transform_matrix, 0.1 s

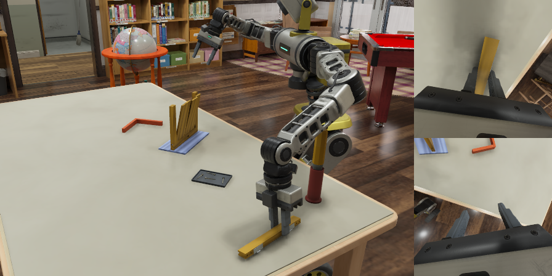R 390 -318 257, 42 0 -91, 79 -50 37, 66. L 335 668 18, -8 11 -99, -52 84 14, 24. Base. Camera 653 1447 613, -15 -91 -39, -99 16 0
right matrix: 0.448 0.788 0.423 0.390 0.869 -0.496 0.004 -0.318 0.212 0.366 -0.906 0.257; gripper: 0.066
left matrix: -0.849 -0.522 -0.079 0.335 -0.528 0.842 0.115 0.668 0.007 0.139 -0.990 0.018; gripper: 0.024
base: 0.000 0.000 0.000

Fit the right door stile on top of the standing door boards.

right matrix: 0.448 0.788 0.423 0.390 0.868 -0.496 0.004 -0.319 0.213 0.366 -0.906 0.258
left matrix: -0.849 -0.522 -0.079 0.335 -0.528 0.842 0.115 0.666 0.007 0.140 -0.990 0.049; gripper: 0.000
